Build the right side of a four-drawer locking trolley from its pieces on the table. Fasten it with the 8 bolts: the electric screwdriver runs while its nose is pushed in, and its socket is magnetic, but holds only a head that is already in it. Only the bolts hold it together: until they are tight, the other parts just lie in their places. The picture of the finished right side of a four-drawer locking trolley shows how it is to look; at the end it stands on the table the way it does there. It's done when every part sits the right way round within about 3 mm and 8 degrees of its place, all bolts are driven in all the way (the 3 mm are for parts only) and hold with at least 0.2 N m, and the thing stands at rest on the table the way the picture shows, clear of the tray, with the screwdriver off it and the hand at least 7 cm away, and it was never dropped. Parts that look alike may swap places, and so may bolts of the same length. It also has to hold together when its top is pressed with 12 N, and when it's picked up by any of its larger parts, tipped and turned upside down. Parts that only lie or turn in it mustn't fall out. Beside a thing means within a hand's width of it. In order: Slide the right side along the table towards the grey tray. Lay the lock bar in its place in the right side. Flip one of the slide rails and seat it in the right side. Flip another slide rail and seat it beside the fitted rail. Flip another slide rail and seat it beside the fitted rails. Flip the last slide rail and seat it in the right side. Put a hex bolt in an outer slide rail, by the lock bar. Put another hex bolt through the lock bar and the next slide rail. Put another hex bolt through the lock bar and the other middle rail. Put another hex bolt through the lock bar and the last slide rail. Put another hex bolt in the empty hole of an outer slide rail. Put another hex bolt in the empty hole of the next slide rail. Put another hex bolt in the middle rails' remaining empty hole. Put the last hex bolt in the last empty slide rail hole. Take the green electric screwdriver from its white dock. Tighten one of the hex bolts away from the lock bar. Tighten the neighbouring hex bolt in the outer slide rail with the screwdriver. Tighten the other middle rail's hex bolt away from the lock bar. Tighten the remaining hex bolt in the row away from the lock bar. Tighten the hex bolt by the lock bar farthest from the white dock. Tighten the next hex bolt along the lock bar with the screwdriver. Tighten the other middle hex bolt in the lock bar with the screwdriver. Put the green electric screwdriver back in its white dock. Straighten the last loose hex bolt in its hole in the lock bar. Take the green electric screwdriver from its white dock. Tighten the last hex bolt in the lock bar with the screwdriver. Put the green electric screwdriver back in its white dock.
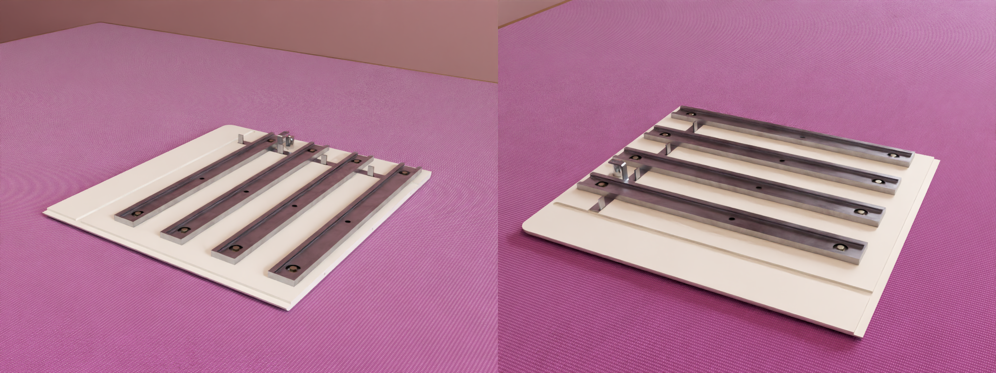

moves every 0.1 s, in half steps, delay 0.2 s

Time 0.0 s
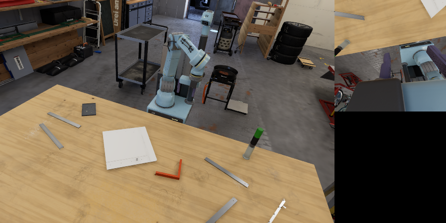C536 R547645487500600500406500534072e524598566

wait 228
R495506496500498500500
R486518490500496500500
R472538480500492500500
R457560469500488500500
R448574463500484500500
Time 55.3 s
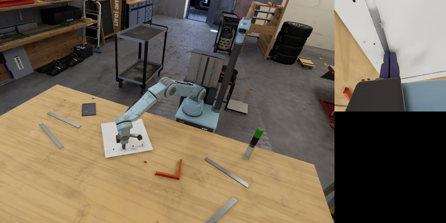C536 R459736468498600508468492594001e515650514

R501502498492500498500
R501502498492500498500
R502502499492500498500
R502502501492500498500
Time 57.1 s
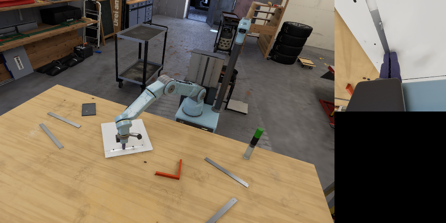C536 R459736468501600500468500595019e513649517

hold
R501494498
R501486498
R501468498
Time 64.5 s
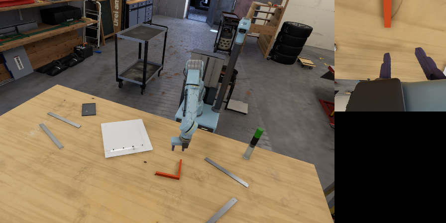C536 R548727464499600509401500490050e551619518

R598504492504456501500
R599504494502456501500
R603504495502456501500
R597504496502460501500
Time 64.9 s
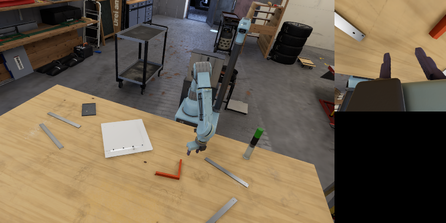C536 R573728462494599510412500453050e564619513

R589502494501462502500
R570502495501468502500
R546502498502480501500
R525502499500490500500
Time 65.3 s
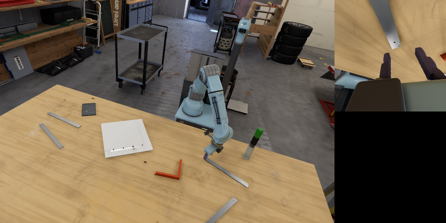C536 R594728461490599509430500429050e574622510

R508500500500496500500
hold
hold
hold
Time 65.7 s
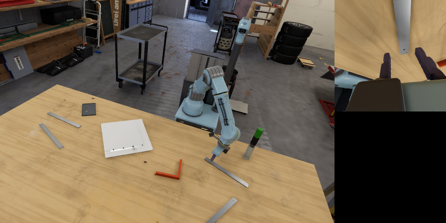C536 R598728461489599509435500424050e576622509

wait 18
R500500500500500500486
R491504502497500497500
R480512505495500495500
R471516508494500492500
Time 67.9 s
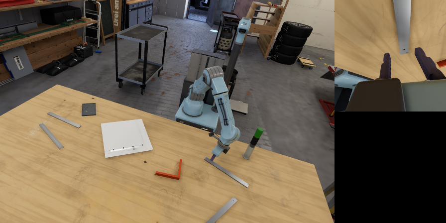C536 R598729461490599508435500424036e575622509

R466520509493498490500
R464522509491498489500
R467522507492500492500
R478518506495500495500
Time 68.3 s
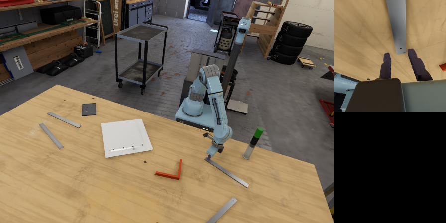C536 R592732462496600504436500423036e570621510

R489516503497500497500
R496516501
R498518501
R498512499
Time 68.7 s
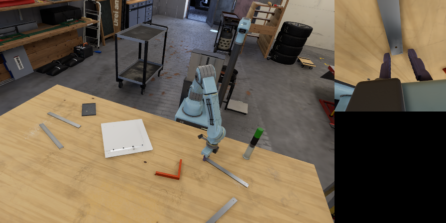C536 R587737463500600500436500423036e566622510

hold
hold
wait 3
R499500498500500500500
hold
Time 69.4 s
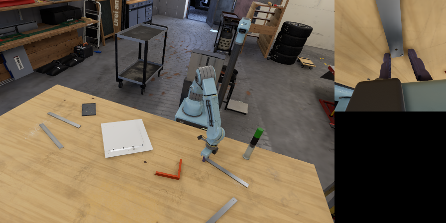C536 R587738463500600500436500423036e566623509

R500500500
R499500502500500500482
R500500500
hold
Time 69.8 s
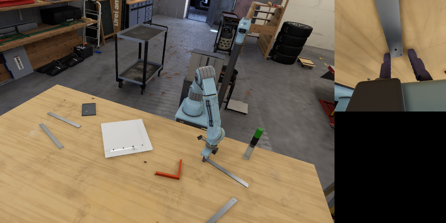C536 R587738463500600500436500423036e565623509

hold
hold
hold
hold
hold
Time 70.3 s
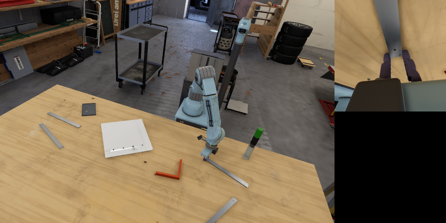C536 R587738463500600500436500423024e565623509

hold
R500500500500500500490
hold
hold
hold
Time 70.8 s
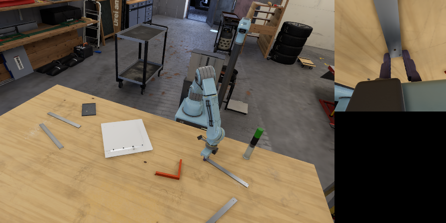C536 R587738463500600500436500423024e565623509

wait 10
R502492501
R502474501
R502452499
R505430495
R508416492
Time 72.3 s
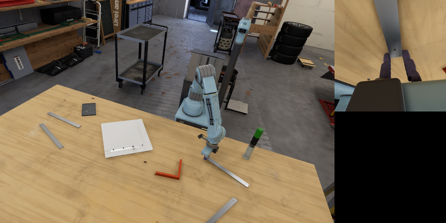C536 R587734463500600500436500424024e565622511

R511412491
R511414489
R514414487
R516414486
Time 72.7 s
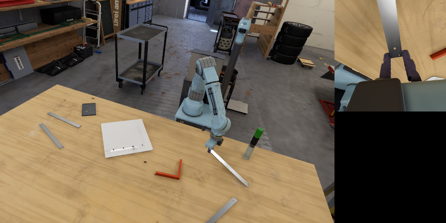C536 R589716462500600500436500423024e565614519

R519414483
R522414479
R525418476
R533420470
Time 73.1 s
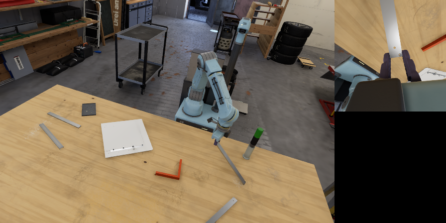C536 R594695458500600500436500423024e568608527

R540424468
R544428462
R546436461
R547436459
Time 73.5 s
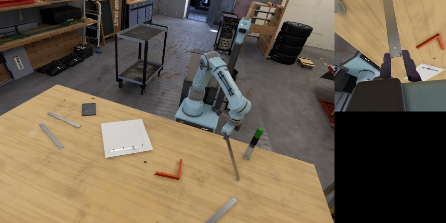C536 R601680452500600500436500423024e572608526

R544434460500502500500
R523442469502516501500
R483462487503540503500
R447480504507558506500
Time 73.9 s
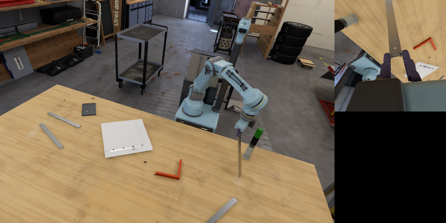C536 R610664443499600501432500427024e580614518

R430492514509564507500e476492510
R425500516509568505500
R424502520510568503500
R426500521510566501500
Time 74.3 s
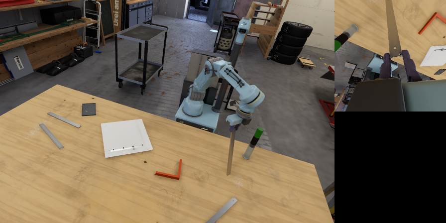C536 R597662445497600508406500466024e577612520

R426500519510566501500
R429500518510566501500
R429498518511568499500
R425496516509568496500
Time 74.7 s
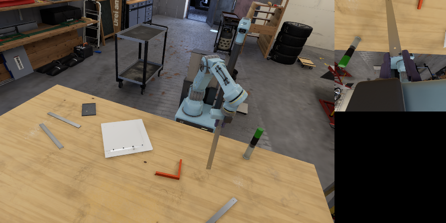C536 R581662449503599516401500516024e571611522

R427496515507566496500
R429496516508566494500
R428496513508566494500
R426498513508566494500
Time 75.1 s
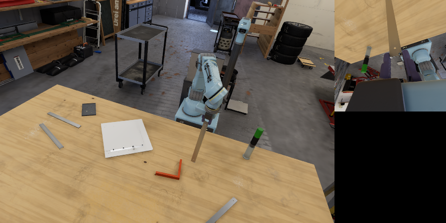C536 R565661453516597518423501563024e564610525

R428498513507566491500
R430498514505566491500
R430498512502566492500
R431498510503566490500
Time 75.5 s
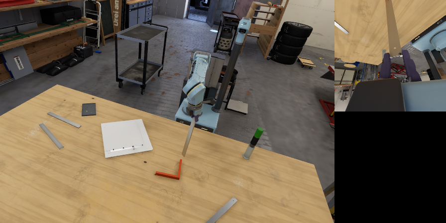C536 R548661456530595511464500593024e558609528

R426500511501566490500
R423502510500568492500
R422500512498568491500
R424500512496566491500
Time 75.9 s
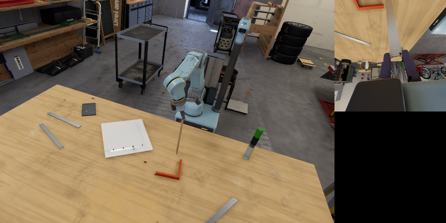C536 R533661458538592495514500599024e553608532

R426498511496566491500
R425498510496568491500
R422498512494568492500
R424498512491564493500
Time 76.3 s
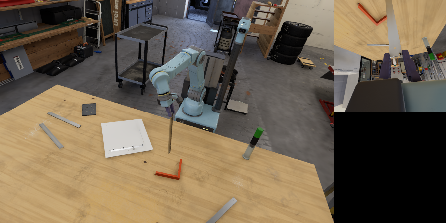C536 R516661460536589472562499579024e550606536

R425496515491564495500
R434498513493556496500
R456498509495538496500
R472500505498524499500
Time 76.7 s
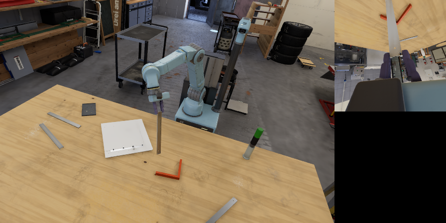C536 R500660463522585453591500542024e549604540

hold
R498500499500502500500
hold
hold
